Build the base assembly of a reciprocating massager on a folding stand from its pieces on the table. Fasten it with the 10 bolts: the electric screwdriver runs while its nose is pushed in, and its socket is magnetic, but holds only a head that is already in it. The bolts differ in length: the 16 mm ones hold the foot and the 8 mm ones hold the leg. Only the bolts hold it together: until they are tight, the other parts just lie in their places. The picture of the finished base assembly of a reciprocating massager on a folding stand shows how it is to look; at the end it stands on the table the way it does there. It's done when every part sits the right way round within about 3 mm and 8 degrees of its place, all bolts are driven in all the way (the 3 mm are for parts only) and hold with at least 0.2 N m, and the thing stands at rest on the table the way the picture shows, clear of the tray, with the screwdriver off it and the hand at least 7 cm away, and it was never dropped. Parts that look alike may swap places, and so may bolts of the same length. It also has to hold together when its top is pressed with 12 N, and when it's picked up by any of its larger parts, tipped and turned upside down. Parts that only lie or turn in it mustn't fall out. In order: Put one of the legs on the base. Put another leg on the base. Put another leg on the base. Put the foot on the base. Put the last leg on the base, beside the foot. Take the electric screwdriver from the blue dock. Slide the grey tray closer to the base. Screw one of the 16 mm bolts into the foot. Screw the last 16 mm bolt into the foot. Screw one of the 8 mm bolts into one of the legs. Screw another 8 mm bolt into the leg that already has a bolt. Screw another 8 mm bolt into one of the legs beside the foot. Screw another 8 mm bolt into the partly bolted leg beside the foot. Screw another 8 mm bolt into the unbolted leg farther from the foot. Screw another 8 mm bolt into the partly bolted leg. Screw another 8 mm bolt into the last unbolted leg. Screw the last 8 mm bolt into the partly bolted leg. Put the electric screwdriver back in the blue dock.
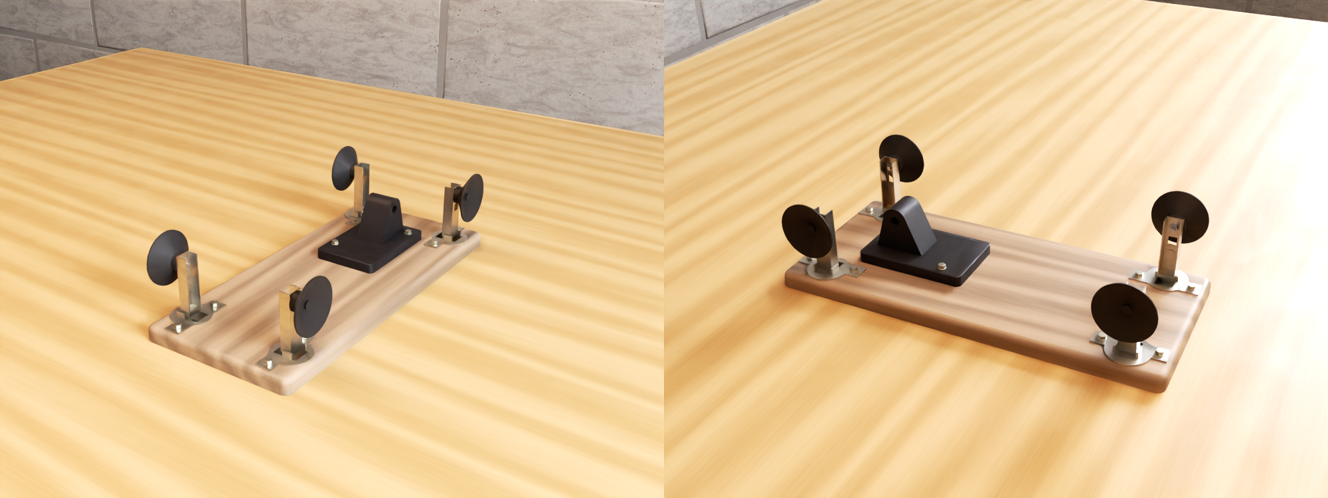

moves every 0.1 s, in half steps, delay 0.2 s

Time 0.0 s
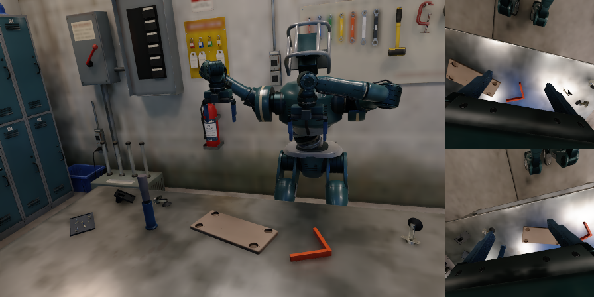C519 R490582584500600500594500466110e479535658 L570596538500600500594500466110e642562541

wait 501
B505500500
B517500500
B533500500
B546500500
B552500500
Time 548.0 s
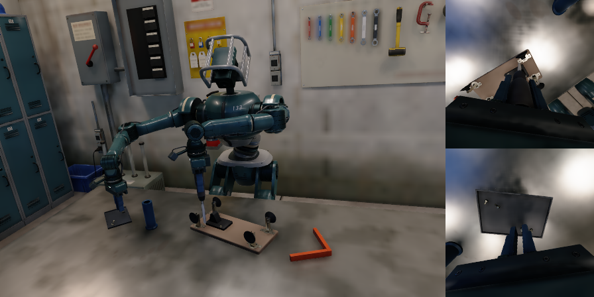C519 R374662557500600500430500572012e374597632 L468625515498600500483500599035e540574540

hold
hold
hold
hold
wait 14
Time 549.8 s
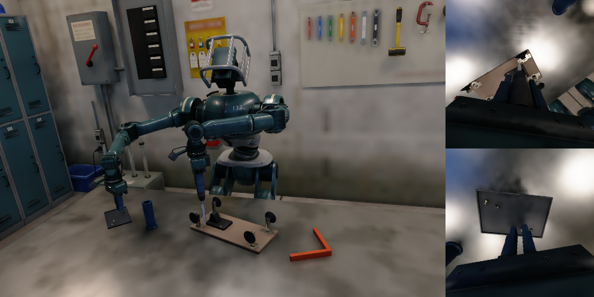C519 R374662557500600500430500572012e374597632 L468625515498600500483500599035e540574540

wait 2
R501502502500502500500 L496498498
R501506502500504500500 L492500497
R500510503500506500500 L492504497
R500514503500506500500 L496504498
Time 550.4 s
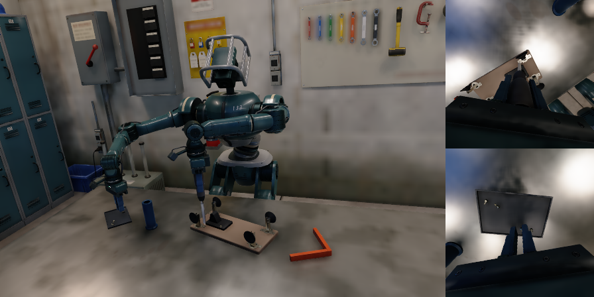C519 R374662557500600500431500572012e374597632 L467625515498600500483500599035e539574540

R498514501500504500500 L500502500
R497514500500504500500 L501502502
R498510501 L501502502
R500508503 L498502501
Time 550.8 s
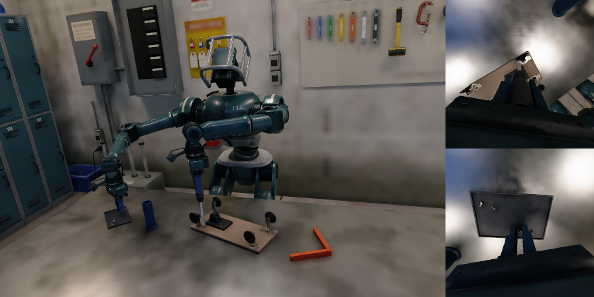C519 R374665557500600500434500575012e374598632 L466627515498600500483500599035e538575540

L498504501
hold
L500502500
R500500500500500500496
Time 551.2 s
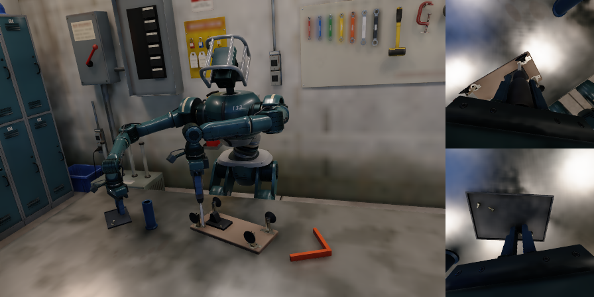C519 R374667557500600500434500576012e374599632 L466628515498600499483500599035e538575540

hold
hold
hold
hold
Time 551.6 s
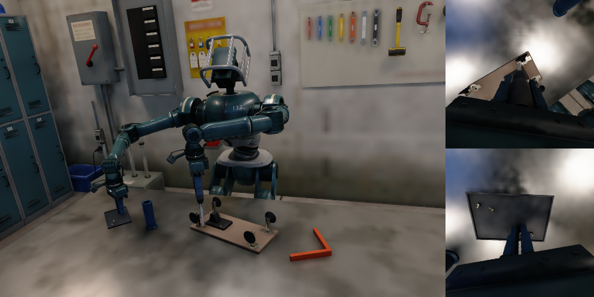C519 R374667557500600500434500576007e374599632 L466628515498600500483500599035e538575540

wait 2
R499500498
R497500497
R495500494
R492500491
R491500489
R495500491
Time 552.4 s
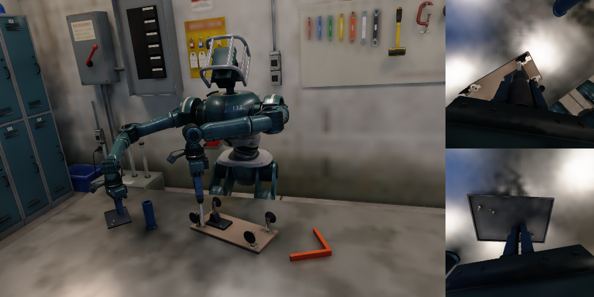C519 R373667556500600500434500575007e375599631 L466628515498600500483500599035e538575540

R498500494
hold
R500500500500500500504
hold
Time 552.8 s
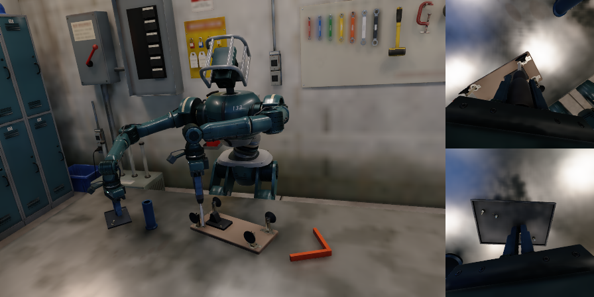C519 R372667555500600500434500576007e375599629 L466628515498600500483500599035e538575540

hold
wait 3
R500498500
R498494501
R501490502
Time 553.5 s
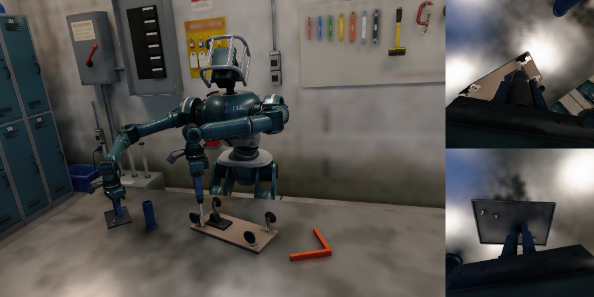C519 R372667555500600500434500576011e375599629 L466628515498600500483500599035e538575540

R505486506
R509484511
R513486512
R515492511
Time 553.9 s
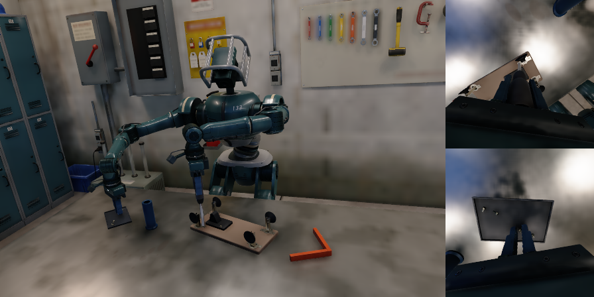C519 R372664556500600500434500576011e375598630 L466628515498600500483500599035e538575540

R512496511
R507498508
hold
hold
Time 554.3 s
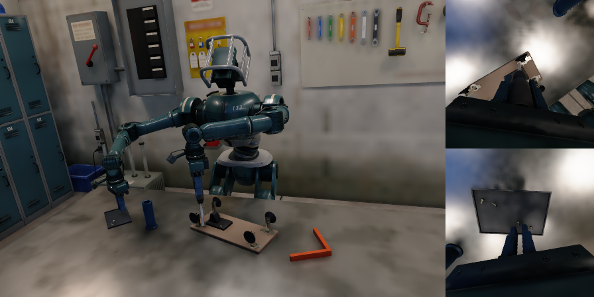C519 R375663558500600500435500576011e374597633 L466628515498600500483500599035e538575540

R500500500500500500503
hold
R500500500500498500496
hold
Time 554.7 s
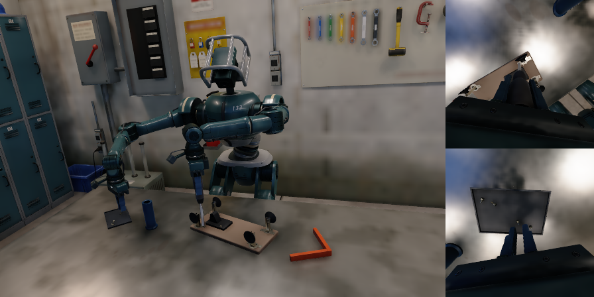C519 R375663558500600500435500576014e374597633 L466628515498600500483500599035e538575540

hold
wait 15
R500502500 L500502500
R500506500 L501506502
R500510500 L501508502
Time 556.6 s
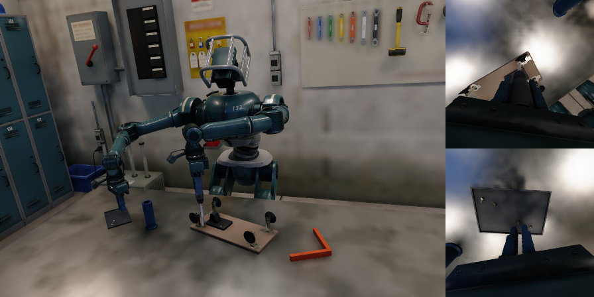C519 R375663558500600500434500575010e374597633 L466628515498600500483500599035e538575540

R502514499 L500512500
R502516499 L499514498
R500514497 L500512500
R499510498 L500512500
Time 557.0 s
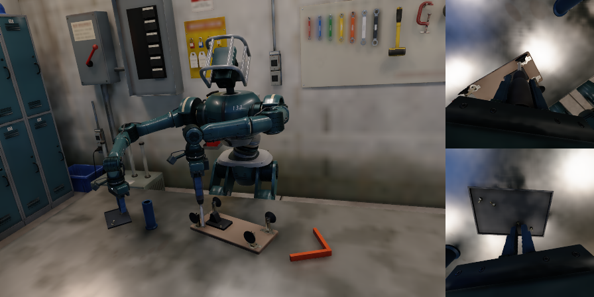C519 R376666558500600500434500575010e374598633 L466629515498600500483500599035e538576540

R498506501
R498504501
L498510501
R500500500500502500491 L498508501500500500500
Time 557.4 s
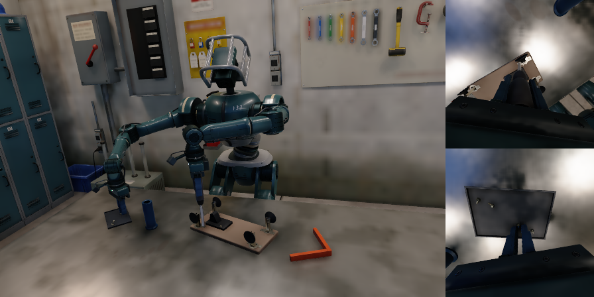C519 R375667558500600500434500575010e374599632 L466629515498600500483500599035e538576540

hold
L500510500
hold
hold
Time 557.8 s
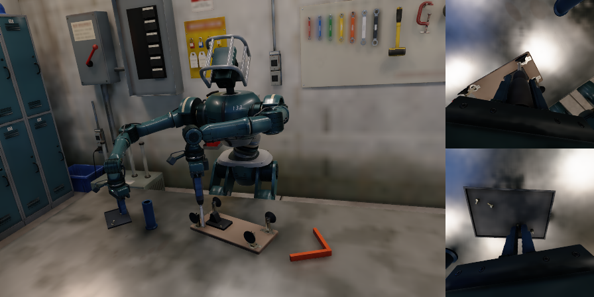C519 R375667558500600500435500576010e374599632 L466629515499600499483501598035e538576540

hold
hold
hold
hold
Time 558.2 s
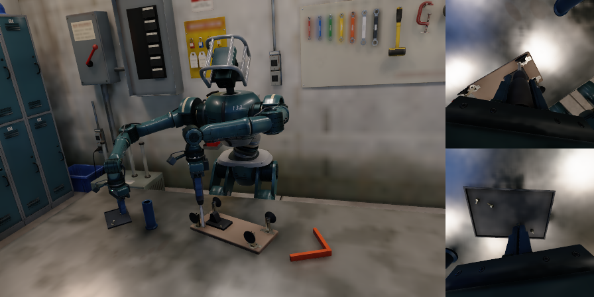C519 R375667558500600500435500576002e374599633 L466629515498600499483501598035e538576540

L500510500
hold
L500510500
hold
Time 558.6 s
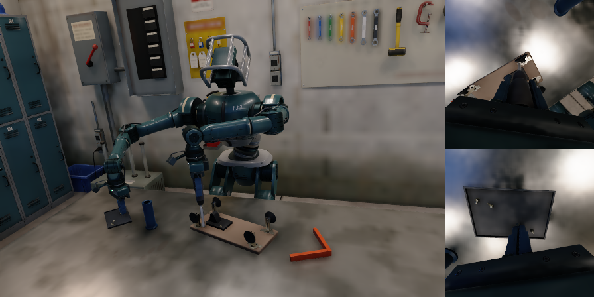C519 R375667558500600500435500576002e374599633 L466629515498600499483501599035e538576540

L503510500
hold
L502512499
hold
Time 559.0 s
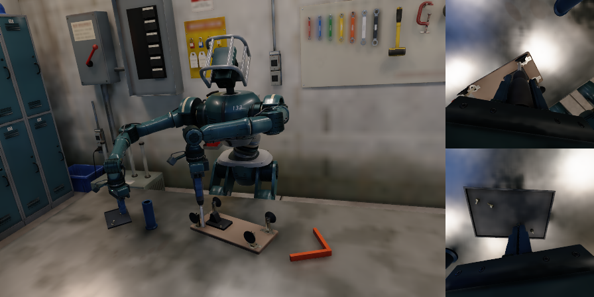C519 R375667558500600500435500576002e374599633 L466630515498600499483501599035e538576540

hold
hold
hold
hold
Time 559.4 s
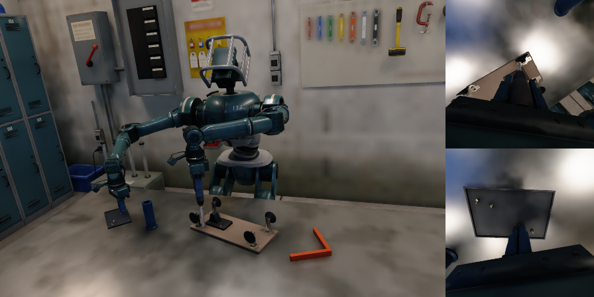C519 R375667558500600500435500576002e374599633 L466630515498600499482500598035e538576540

hold
L503510500
hold
L502510499
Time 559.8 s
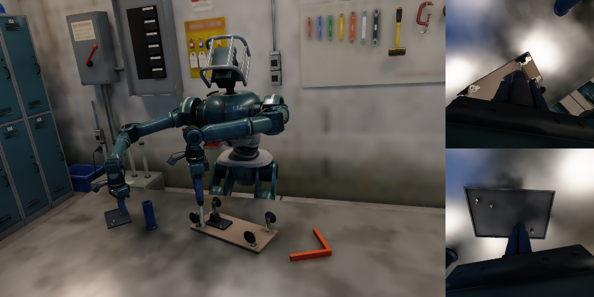C519 R375667558500600500435500576002e374599633 L466630515498600499483501598035e539576540

hold
L500512500
hold
hold
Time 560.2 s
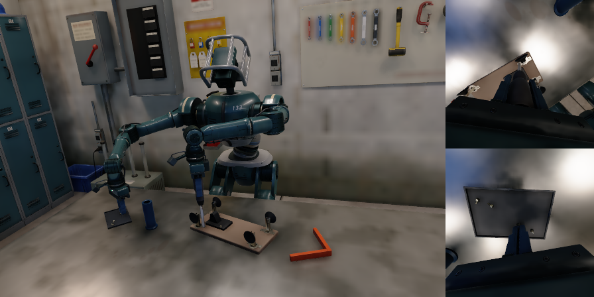C519 R375667558500600500435500576002e374599633 L466630515498600499483500599035e539576540

hold
hold
hold
hold
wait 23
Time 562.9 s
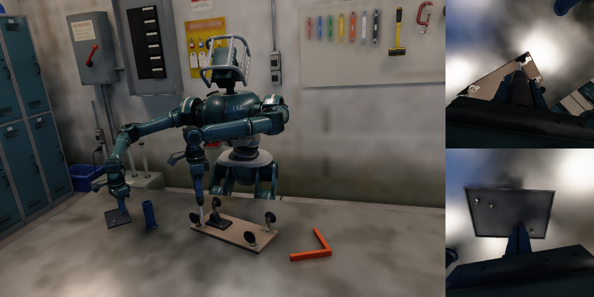C519 R375667558500600500435500576002e374599633 L466630515498600499483501599035e538576540

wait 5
L502510499
R502496499500498500500 L503504495504500502500
R503486500 L509496489508500506500
R516474500497488497500 L517498483516500512500
R534468497492476494500 L524502476521500518500
R562470491485458492500 L527506471526500520500
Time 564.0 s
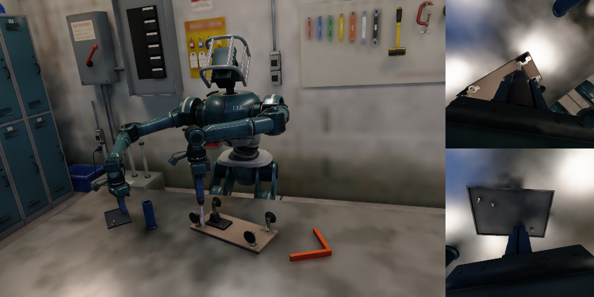C519 R377664558501600499431501573002e374598633 L468629513493600506483493598035e541578539

R584476490478442490500 L529508466527500522500
R596482491472434490500 L528510468526500520500
R597482492468430491500 L526512472524500519500
R598482491465430493500e496498517 L521510479518500514500
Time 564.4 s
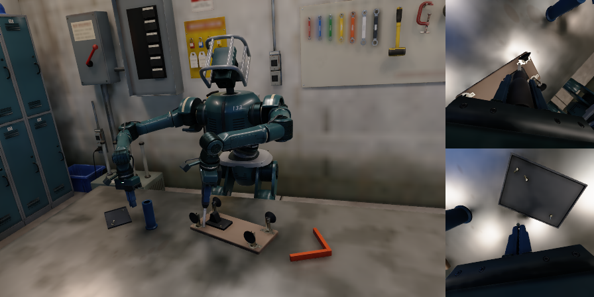C519 R394658556510598485409515538002e373598638 L474631506476594526486471595035e547584538

R600480489465432496500 L514506485511500509500
R601480491460432500500 L509494489505502503500
R601480491457434503500 L505482493503502500500
R594478492459438504500 L506462492
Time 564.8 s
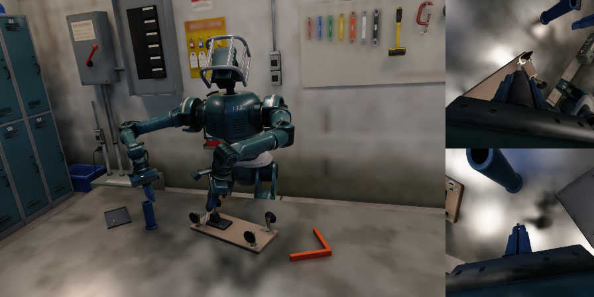C519 R413654554523593470403521489002e372598640 L477633502468588535489460591035e547588538

R588476492460444506500 L511446485
R570482495467458505500 L514438482
R547486496477474504500 L515436484
R524492497489486502500 L509440495502498499500
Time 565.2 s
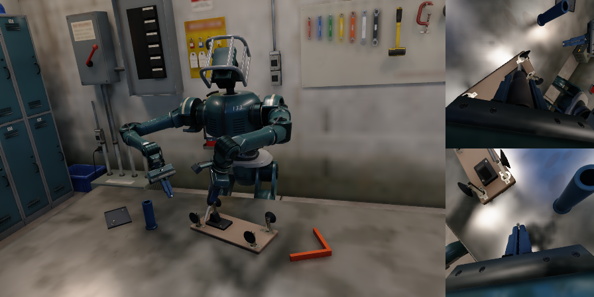C519 R435649553537581455420504441002e373601640 L480622499468588535489460591035e544582539

R508498501 L499444508503494497500
L481460533507484496500
L462478557514476495500
R500500500 L451494578519470494500
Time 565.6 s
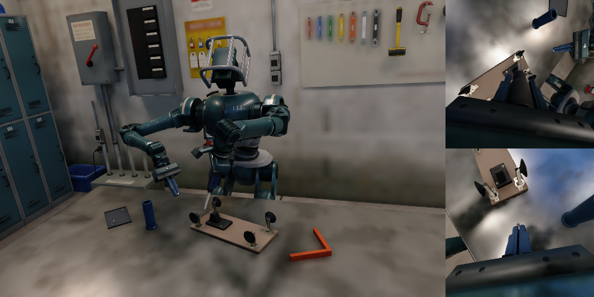C519 R439648552539579453424500436002e373601639 L480611500468588536485458590035e542577539

L443502593522466491500
L443508593523466490500e517510498
L442512586525466492500
L446516574520470493500
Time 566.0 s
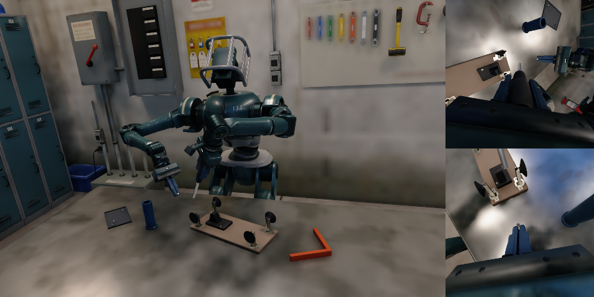C519 R439648552539579453423500436002e373601639 L467611520464584540460447575035e549579538

L455518564516478494500
L470516542510486496500
L485512519506492498500
L494506505
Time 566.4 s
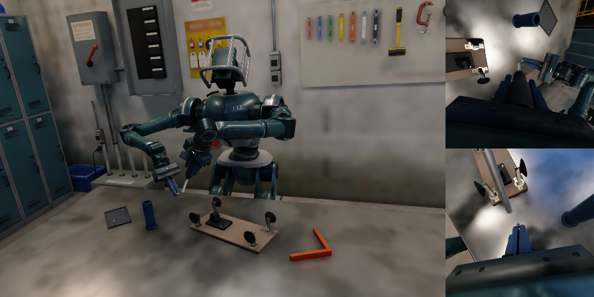C519 R439648552539579453423500436002e373601639 L457615534460581544446441559035e548582538

hold
hold
L500498500
hold
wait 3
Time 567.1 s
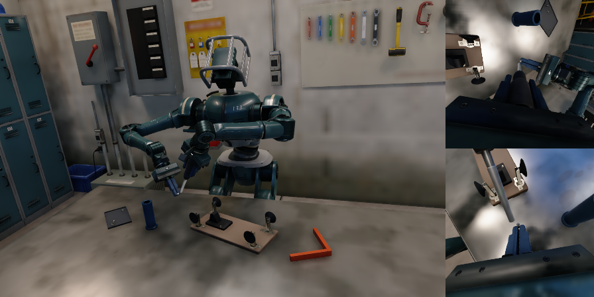C519 R439648552539579453423500436002e373601639 L456615534460580544444440558035e548582538

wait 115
L499498498
L492498497
L489500496
L489502499
R500498500 L492504499
L497504500
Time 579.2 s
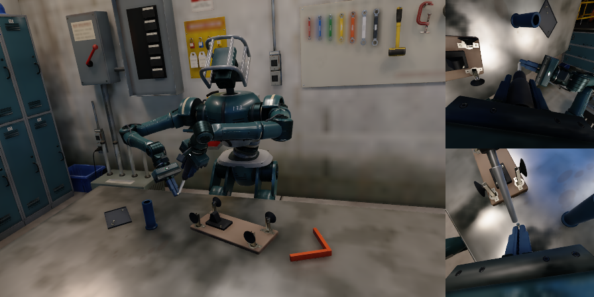C519 R439648552539579453423500436002e373601639 L455616534460580544444440558035e546582538

hold
L500502503
hold
L498500501
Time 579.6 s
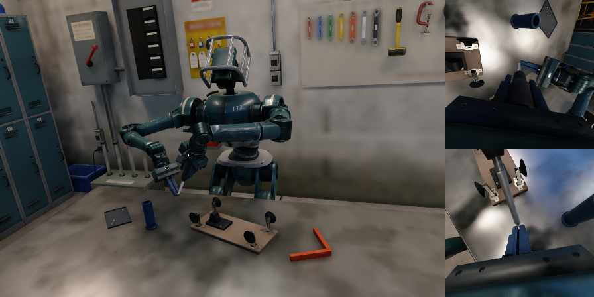C519 R439648552539579454423500436002e373601639 L454617534460580544444440558035e545583538

L498500501
L498502501
L500502503497508505500
L498500504488526516500
L498498504477546525500
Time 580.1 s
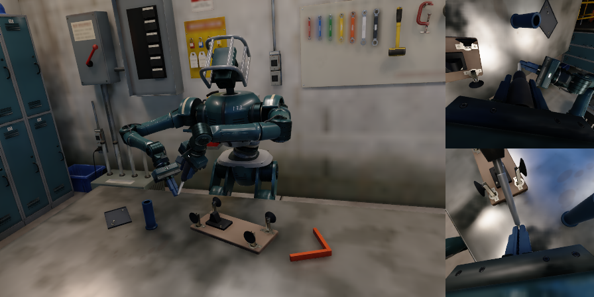C519 R438648552539580454423500436002e373601639 L454617534460580544445440559035e545583538

L498498504468566536500
L498500504463578543500
L498500504460580546500
L500498506462574541500
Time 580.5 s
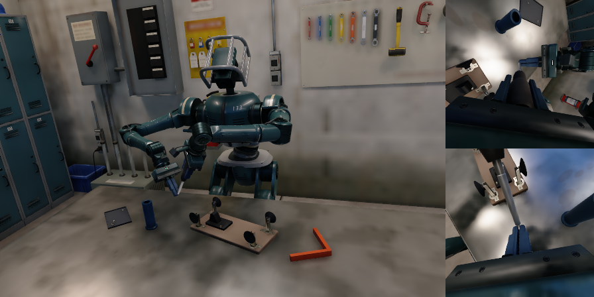C519 R439648552539580454423500436002e373601639 L453617535460580544487447584035e545585538

L501498504469562535500
L500498503479544524500
L498500501489522512500
hold
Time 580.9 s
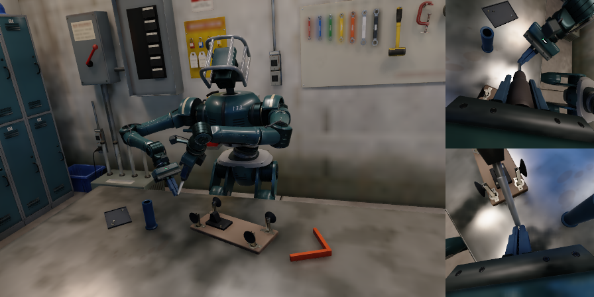C519 R439648552539579454423500436001e373601639 L453617536460580544544475586035e544588538

hold
hold
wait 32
R500500500498500501514
R500500500498500501508
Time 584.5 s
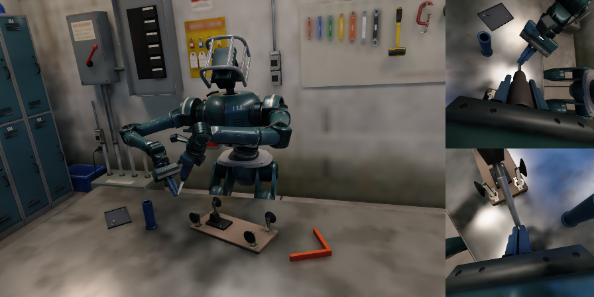C519 R439648552539580454423500436002e373601639 L453617536460580544550479584035e544589538

hold
hold
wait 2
R497500503502500499500 L505494496
R491496508502502499500 L512488489500498500500
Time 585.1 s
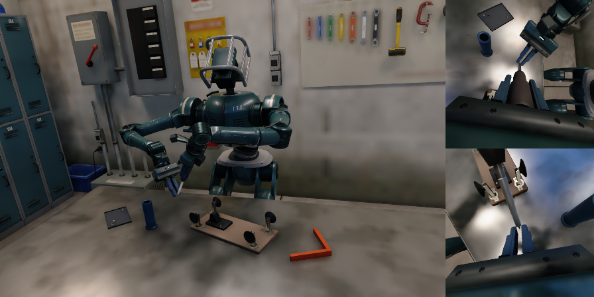C519 R439648552539579453423499436010e373601639 L453617536460580544550479584035e544589538

R477494513506508498504 L528480481499496496500
R458498519514516498500 L551474471496492490500
R436502519524528497500e493480522 L572472461494486484500e546464497
R418506513534540497500 L584472456493482480500
